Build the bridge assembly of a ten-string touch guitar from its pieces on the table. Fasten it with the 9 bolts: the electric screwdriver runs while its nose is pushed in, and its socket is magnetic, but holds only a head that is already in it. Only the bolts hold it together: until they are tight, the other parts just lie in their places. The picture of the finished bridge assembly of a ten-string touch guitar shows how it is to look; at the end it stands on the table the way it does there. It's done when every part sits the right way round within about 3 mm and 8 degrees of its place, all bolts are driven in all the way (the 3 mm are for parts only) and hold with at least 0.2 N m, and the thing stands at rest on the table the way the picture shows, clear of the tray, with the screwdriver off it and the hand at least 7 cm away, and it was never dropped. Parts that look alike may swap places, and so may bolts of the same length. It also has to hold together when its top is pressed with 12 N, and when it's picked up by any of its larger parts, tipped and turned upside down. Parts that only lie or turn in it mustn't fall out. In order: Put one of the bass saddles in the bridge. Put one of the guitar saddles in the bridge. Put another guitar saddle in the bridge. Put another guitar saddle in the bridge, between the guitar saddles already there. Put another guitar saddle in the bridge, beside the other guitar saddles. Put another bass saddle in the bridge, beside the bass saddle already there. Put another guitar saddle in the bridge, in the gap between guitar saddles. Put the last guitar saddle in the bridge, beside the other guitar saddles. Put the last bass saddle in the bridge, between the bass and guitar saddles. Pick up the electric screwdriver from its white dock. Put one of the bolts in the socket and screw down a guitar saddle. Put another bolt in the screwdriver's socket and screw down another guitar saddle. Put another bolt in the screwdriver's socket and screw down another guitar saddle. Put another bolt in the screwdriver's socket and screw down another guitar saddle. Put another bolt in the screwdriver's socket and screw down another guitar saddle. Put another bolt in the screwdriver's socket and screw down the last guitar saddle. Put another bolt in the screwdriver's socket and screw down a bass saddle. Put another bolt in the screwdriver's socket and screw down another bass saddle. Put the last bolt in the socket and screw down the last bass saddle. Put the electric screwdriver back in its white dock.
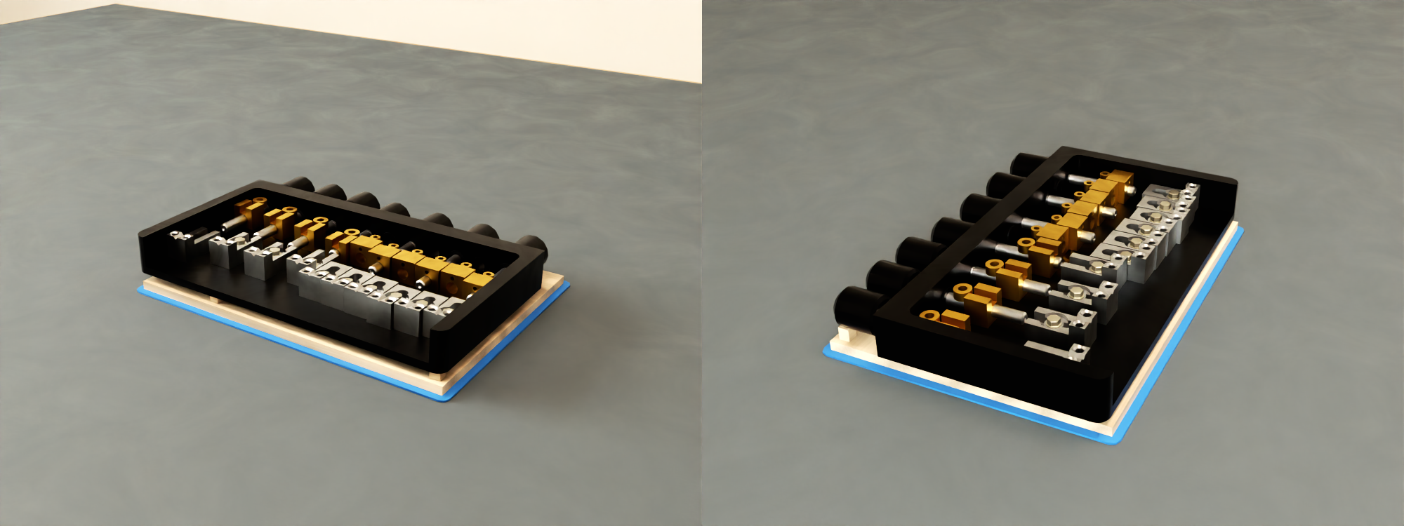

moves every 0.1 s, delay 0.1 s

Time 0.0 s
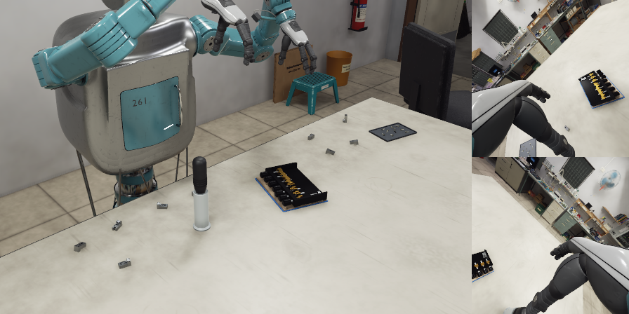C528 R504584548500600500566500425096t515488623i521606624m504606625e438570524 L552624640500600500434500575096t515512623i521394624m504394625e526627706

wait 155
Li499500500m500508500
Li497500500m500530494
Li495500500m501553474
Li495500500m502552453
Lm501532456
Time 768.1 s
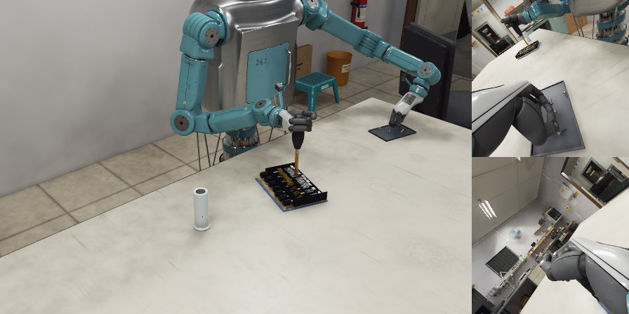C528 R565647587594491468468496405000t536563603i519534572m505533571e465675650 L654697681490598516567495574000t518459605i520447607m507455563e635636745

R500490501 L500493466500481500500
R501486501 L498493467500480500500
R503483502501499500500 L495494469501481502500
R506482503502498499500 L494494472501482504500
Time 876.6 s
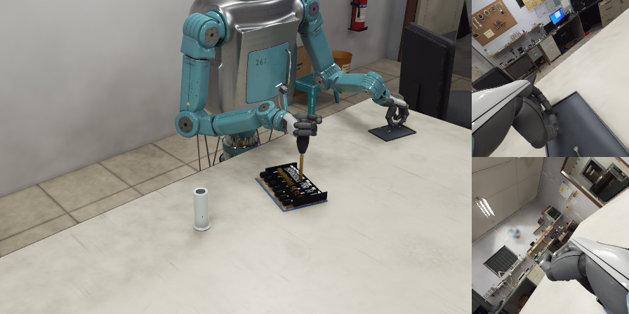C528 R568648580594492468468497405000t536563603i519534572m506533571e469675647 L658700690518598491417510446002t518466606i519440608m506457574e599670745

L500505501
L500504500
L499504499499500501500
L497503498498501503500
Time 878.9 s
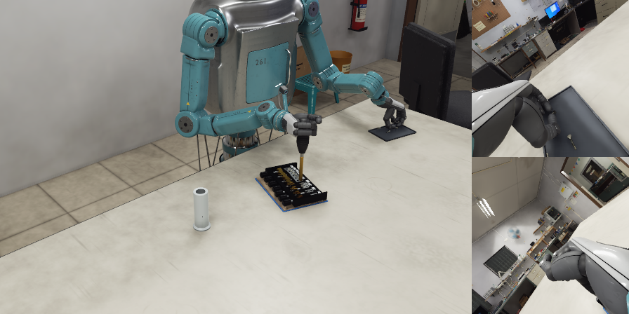C528 R568648580594492468468497405000t536563603i519534572m506533571e469675647 L655701688512598486415503447000t517464606i518441609m506457574e597671745

Lt500493497i501508496
Li501506498m500500497
Lm500500497
Lm500500497
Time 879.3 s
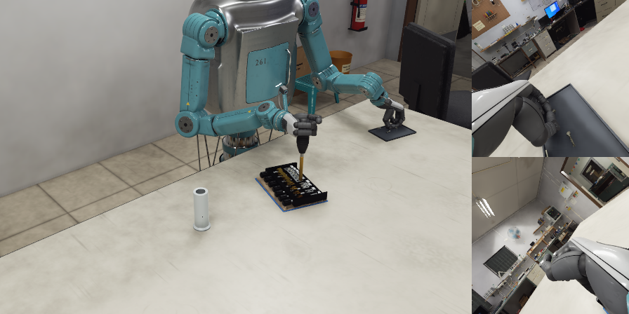C528 R568648580594492468468497405000t536563603i519534572m506533571e469675647 L654702688512598486415503447000t519460603i519446605m507457571e597671745

Lm500500497
Li501504499m500500497
Rm500511486 L500504501t500496500m500500497
L500501501m500500497
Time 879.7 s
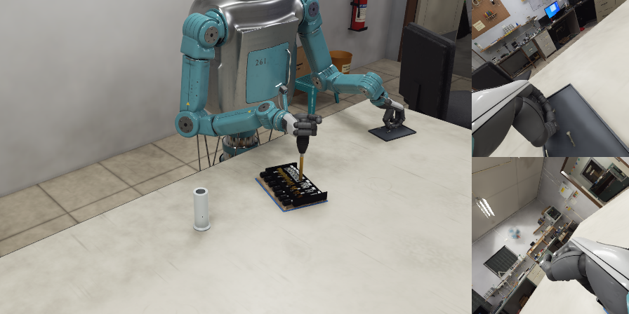C528 R568648580594492468468497405000t536563603i519534572m506533571e469675647 L654702688512598486415503447000t519460603i520447605m507457568e597671745

L500499501m500500497
L501496501t500498500i500502499m500499498
L501492501t499500500i499501499m500499500
L501489500m500500502
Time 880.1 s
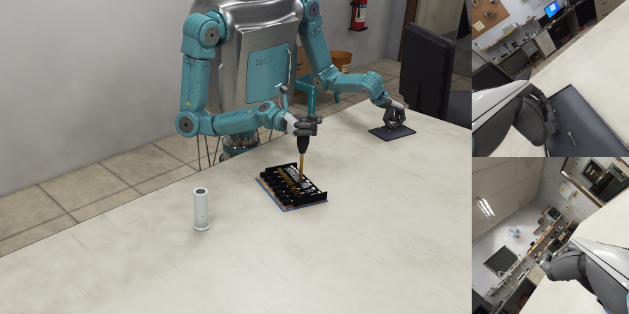C528 R568648580594492468468497405000t536563603i519534572m505533571e469675647 L654701688511598487415503447000t518459605i520446607m507456564e597671745

L500492500t500498499i500503499
Lt501497499
Lt501496499i501504499
Li501505498m500499500
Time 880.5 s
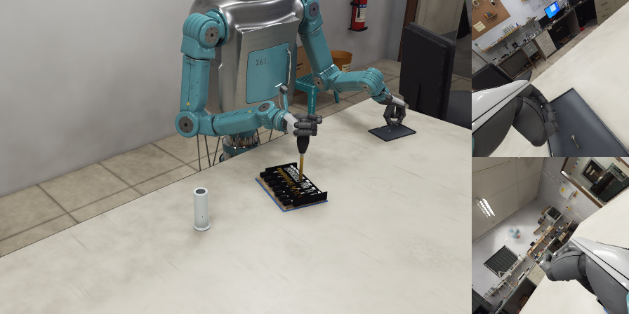C528 R568648580594492468468497405000t536563603i519534572m505533571e469675647 L654698688511598487415503447000t518460605i519447607m507456566e598670745

Lt501495498i501505497m500499499
Lt501494497i501506496
Lt501493496i501507496m500500498
R499499500 L499498499499501500500m500500498
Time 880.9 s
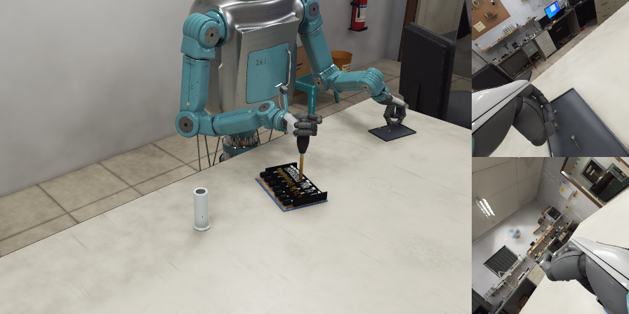C528 R568648580594492468468497405000t536563603i519534572m505533571e469675647 L654698688511598487415503447000t518459605i519447607m507455565e598670745

R499498500 L496492497496504498500
R500496500500500500500 L493486494493507497500
R500492500 L490481491491511497500
R500489501 L488479488489513496500
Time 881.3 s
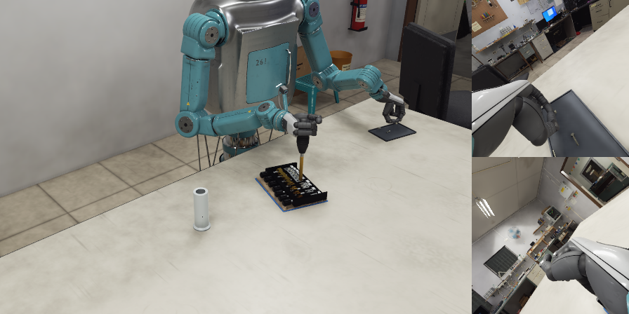C528 R568647580594491468468497405000t536563603i519534572m505533571e469675647 L653695687513597481412502452000t518459605i519447608m507455563e597671747

R501486502500499501500 L487481487488513497500e496498519
R503481503501499500500 L485484486488513498500
R507477504503498498500 L484485484488514498500
R510476507505497497500e512499487 L484487483487514498500
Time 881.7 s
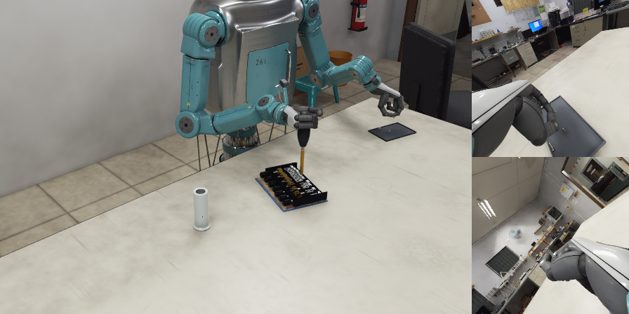C528 R568641581595491469468497405000t536563603i519534572m505533571e470675644 L647687680512592463405499469000t518459605i519447608m507455563e595670754

R512477509505497497500 L484489482487513499500
R513479510505497497500 L483491481487513501500
R515481511505497497500e518498491 L482493480487514501500
R517483512505496497500e517496486 L482496480487514501500m500499499
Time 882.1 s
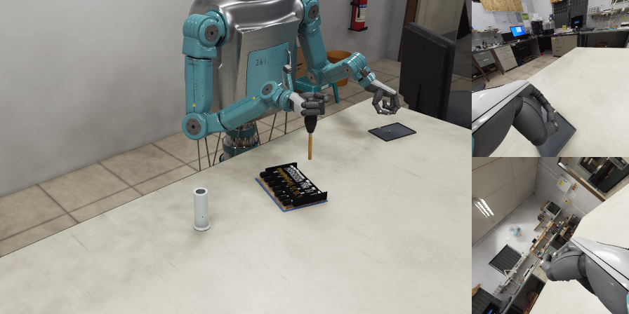C528 R573631584595488472472506404000t536563603i519534572m505533571e476674641 L640681672504583445401497489000t518459605i519447608m507455563e592670759

R519485513506496497500e519496486 L482498480488514502500
R520487513506497497500 L482499480488514503500
R521489513505497497500e523498500 L483499480488513504500e504496508
R521491514505496497500 L483499479488513504500
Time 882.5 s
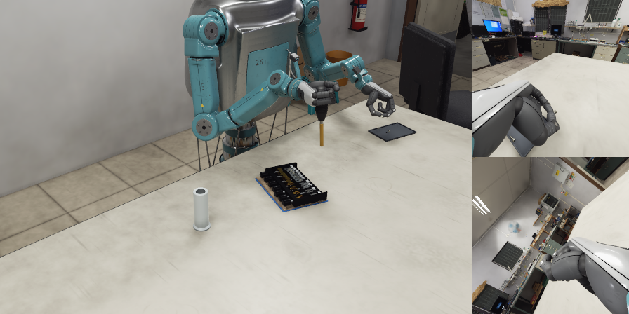C528 R581625589596485476478515404000t536563603i519534572m505533571e485673637 L632680662489572432401494510000t518459605i519447607m507455562e591669763

R521493515506496497500 L483498478488514505500
R522494515506496497500e522498508 L483499479488514506500
R522496516506496497500e520498507 L483500479488513506500
R522497515506497497500 L483500478489514506500
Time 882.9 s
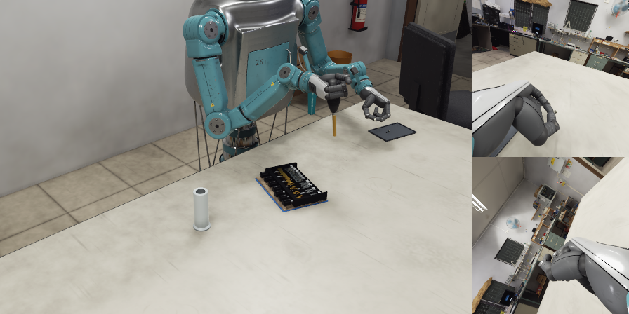C528 R590622596596481480484523404000t536563603i519534572m505533571e495672639 L624679653470558424405491531000t518459605i519447607m507454562e594667764

R522497515506497496500m500511487e519497507 L483499478490514507500
R522497516505496496500e516495500 L483498479490514508500
R522499516505496497500e513494494 L482497478490514509500
R521500515506497497500i503510485e513493491 L484494479492512508500
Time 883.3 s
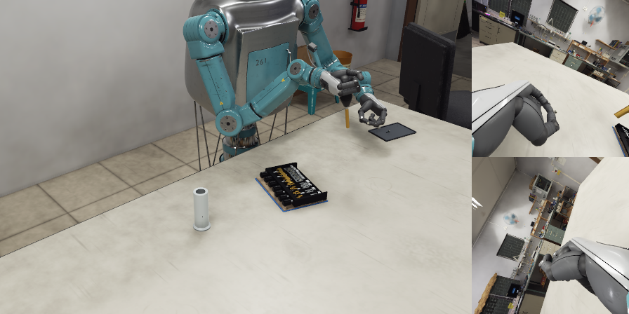C528 R600621602596477483491532406000t536563603i519534572m505534571e502671642 L615678643449542425415488551000t518459605i519447607m507454562e602665762

R521501515506497497500e512493491 L488491482494510506500
R519502514505497498500e511493492 L491490487496507505500
R515502512504497498500e509495494 L494490492
R510501508503498499500 L496492495499501501500
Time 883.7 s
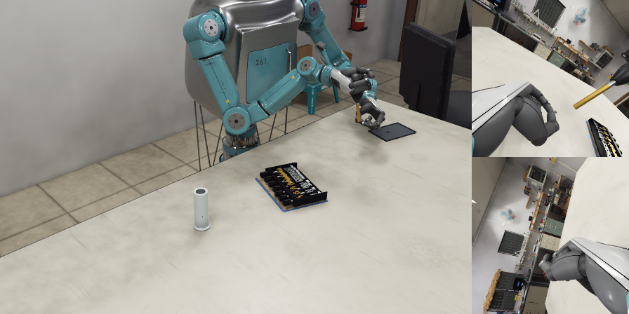C528 R609621609595473485497539408000t536563603i520535572m505534571e508668639 L609674636435529430425486564000t518459605i519447607m507454562e610661757

R505500504 L498495498
Ri502510485e501498498
Rm500510486
hold
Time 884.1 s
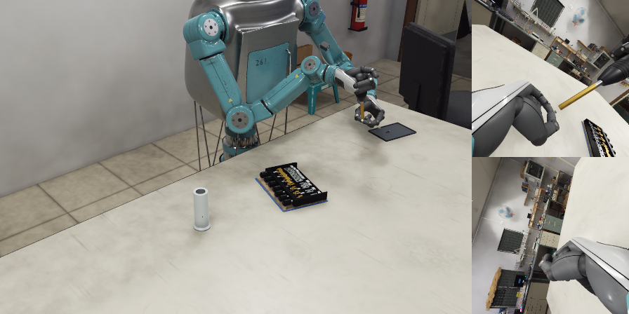C528 R612622611595472486499542409000t536563603i520535572m505534571e510667638 L608672634434528430425486565000t518459605i519447607m507454562e610662755

hold
hold
hold
R500500500
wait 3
Rm501510486
hold
L500498500497501500500
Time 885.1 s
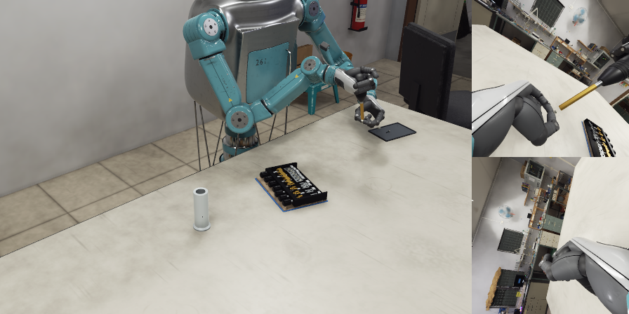C528 R611622611595472486499542409000t536563603i520535572m506534571e509667638 L608672635434528430425486565000t518459605i519447607m507454562e610661755

L500495499494502500500
L500495498491502500500
L499497498490502501500
L500499499491502502500
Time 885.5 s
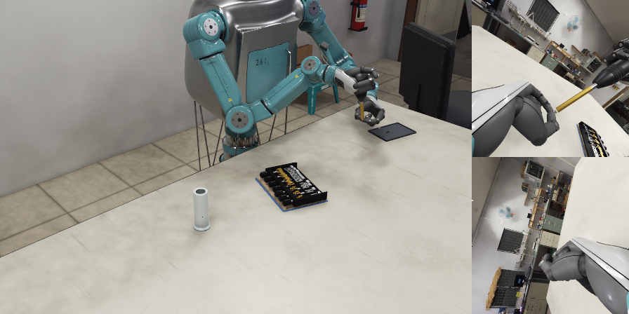C528 R611622611595472486499542409000t536563603i520535572m506534571e509667638 L608670634432521430427492568000t518459605i519447607m507454562e613660756

Rm500510485 L501499499494501502500
L501499499497500501500
Le494506499
hold
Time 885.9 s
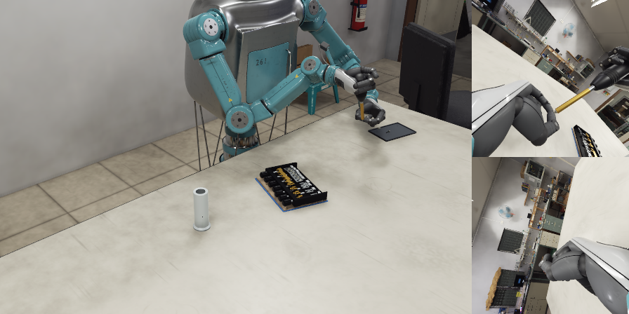C528 R611622611595472486499542409000t536563603i520535572m506533571e509667638 L608669633431514429428496569000t518459605i519447607m507454562e617656756

L499499499
L500499498
L500500498
L499500498t502493496i501506496
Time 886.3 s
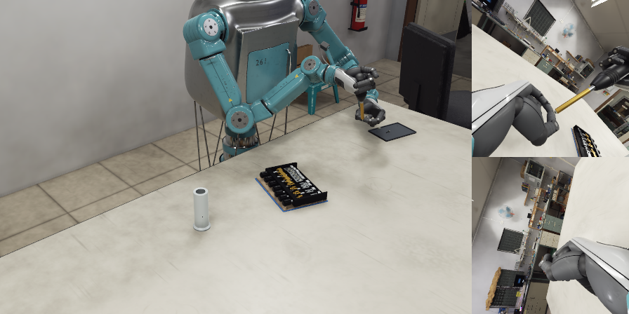C528 R611622611595473486499542409000t536563603i520535572m506533571e510667638 L608669633431514429428496569000t518459605i519447607m507454562e616657755

L499500498
hold
hold
L499499500503500499500
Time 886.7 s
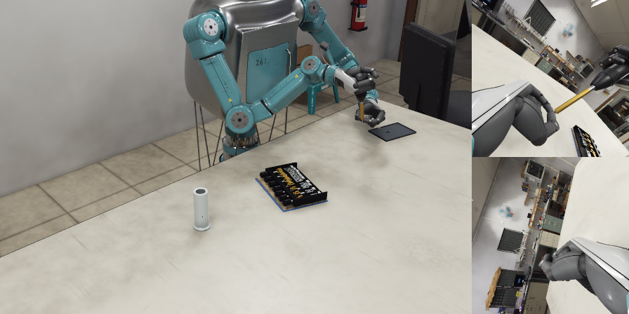C528 R611622611595473486499542409000t536563603i520535572m506533571e509667638 L608669632431514429428496569000t518459605i519447607m507454562e616658755

L499498501507499498500
L500498501509498498500
L501498501511498498500
Rm500511486 L501498501509496497500
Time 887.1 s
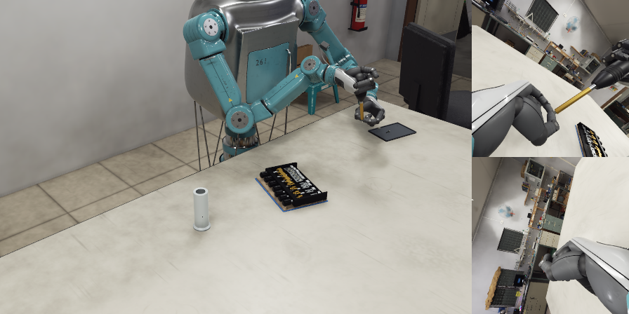C528 R611622611595473486499542409000t536563603i520535572m506533571e509667638 L607669633432523430427490568000t518459605i519447607m507454562e615659755

L500499501503493496500
L499500501498491496500
L499500501497490495500
L499500500497490495500
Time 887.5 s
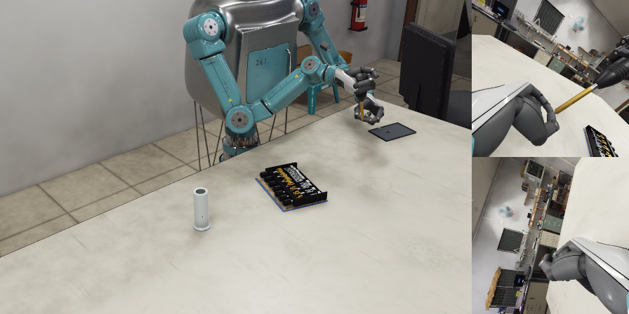C528 R612622611595473486499542409000t536563603i520535572m505534571e510667638 L608669633441529424420492559000t518459605i519447607m507454562e607664755

Ri502510484 L499500500498490495500
L500500501498493496500
L500500501499496498500
hold
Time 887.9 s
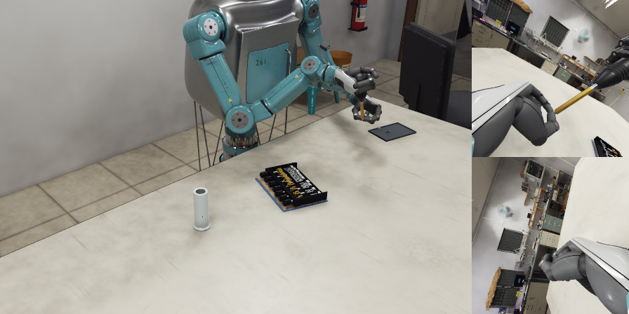C528 R611622611595472486499542409000t536563603i520534572m505533571e509667638 L609669633453530417413499549000t518459605i519447607m507454562e594671754

R500499500500500500500
hold
hold
hold
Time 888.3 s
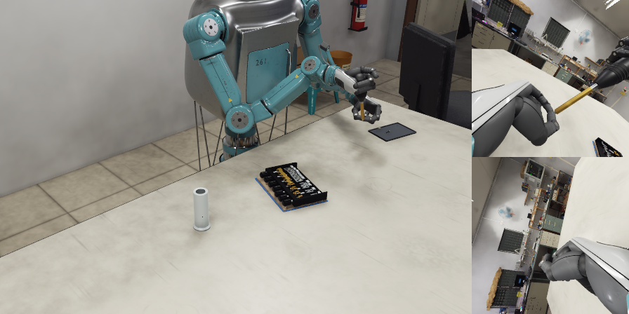C528 R612622611595472486499542409000t536563603i519534572m505533571e509667638 L609669633453530417413499549000t518459605i519447607m507454562e592671754

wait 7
L500501500
hold
hold
hold
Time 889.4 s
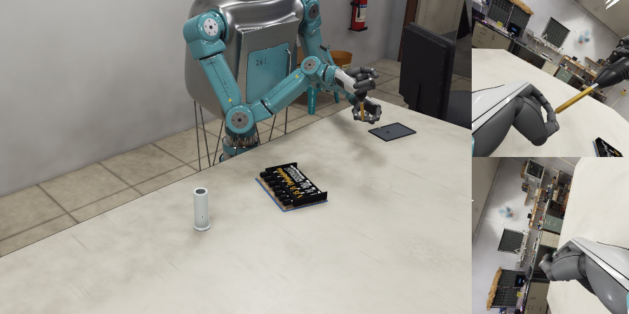C528 R612622611595472486499542409000t536563603i519534572m505533571e509667638 L609670633453530417413499549000t518459605i519447607m507454562e592671754

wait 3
L500500500499501501500
L500500500498505503500
L500500500497509504500
L501500500497511505500
L500500500497512506500
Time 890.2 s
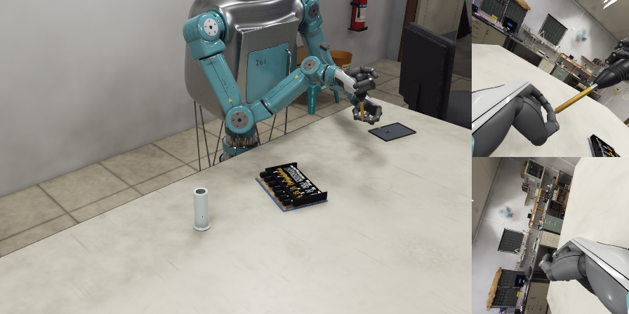C528 R611622611595472486499542409000t536563603i519534572m505533571e509667638 L608670633447526420416498555000t518459605i519447607m507454562e599668755

L499499499496513506500i501506497
L500499500496511505500
L502499500496506503500
L503499500497502502500
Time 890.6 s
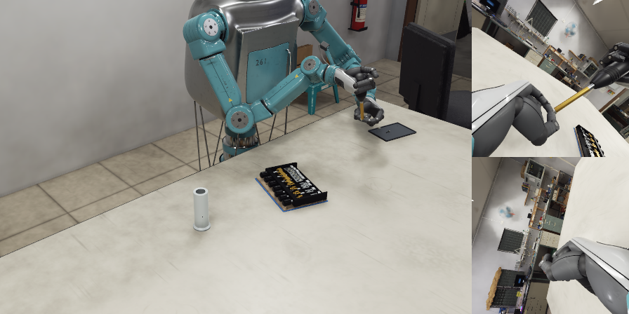C528 R611621611595472486499542409000t536563603i519534572m505533571e509667638 L607669633432517429428495569000t518459605i519447608m507454562e621653755

L502499501499500501500
L500500500500500500500
hold
L499500499
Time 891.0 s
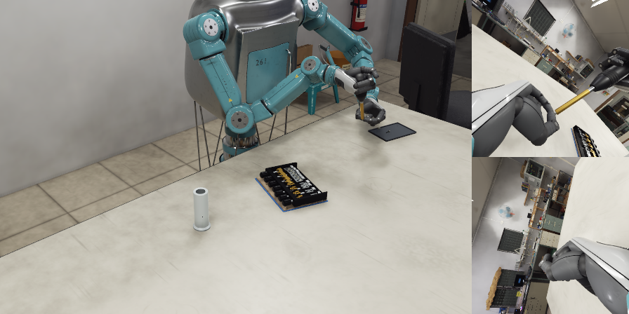C528 R612622611595472486499542409000t536563603i519534572m505533571e510667638 L608669633431514429428496570000t518459605i519447608m507454562e627646754

L499500498t502493496
L499500498i501506496
L499500498
Le501500498
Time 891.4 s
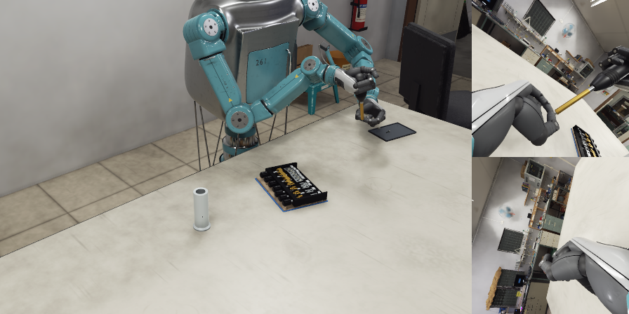C528 R611622611595472486499542409000t536563603i519534572m505533571e509667638 L608669633430514430429496570000t518459605i519447608m507454562e627646753

L499500499
L498499499
L496498498503500499500e480521504
L499498500506499499500e470530506
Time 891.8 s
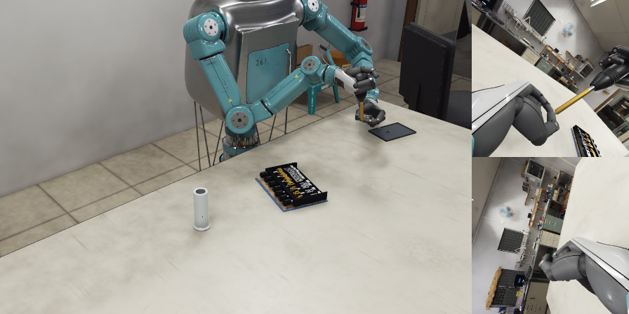C528 R611622611595473487499541409000t536563603i519534572m505533571e509667638 L607669632430514430429496570000t518459605i519447608m507454562e627647753

L502499502508498499500
L502499502509498498500
L502499502510497497500
L500499501505494496500
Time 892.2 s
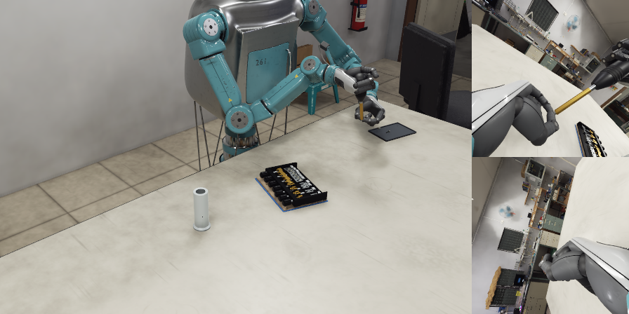C528 R612622611595473487499541409000t536563603i519534572m505533571e509667638 L607669633432523431427490568000t518459605i519447608m507454562e617656755

L499499500500491496500
L499499500498490496500
Rm501511486 L499499500497490495500
L499499500497490495500
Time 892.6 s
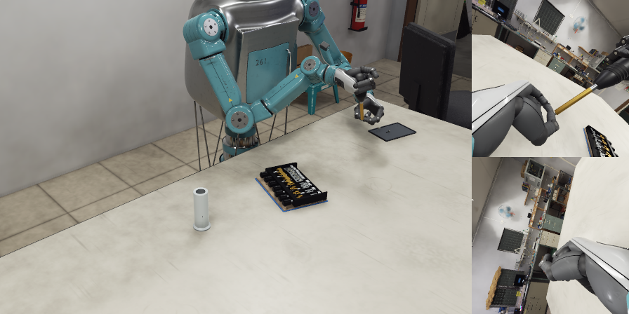C528 R612622611595473487499542409000t536563603i519534572m505533571e509667638 L608669633441529425420492559000t518459605i519447608m507454562e607664755

L499500501497491496500
L499500501498494497500
L499500500
hold
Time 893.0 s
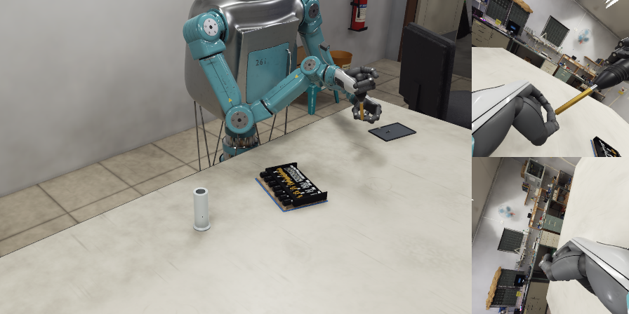C528 R611622611595472486499541409000t536563603i519534572m506533571e509667638 L608669633453530417413499549000t518459605i519447608m507454562e595670754

hold
hold
hold
Rm500511486 L500500499502505503500
L500500499503511505500
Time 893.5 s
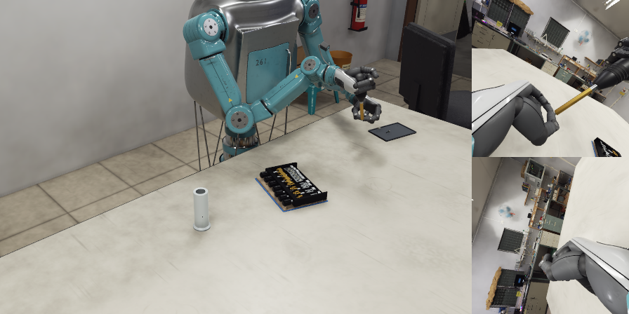C528 R611622611595472486499541409000t536563603i519534572m506533571e509667638 L608669633452530417413499550000t518459605i519447608m507454562e595670754

L501500499504514506500
L502501500504514507500
L502500500504512506500
L502499500503510505500
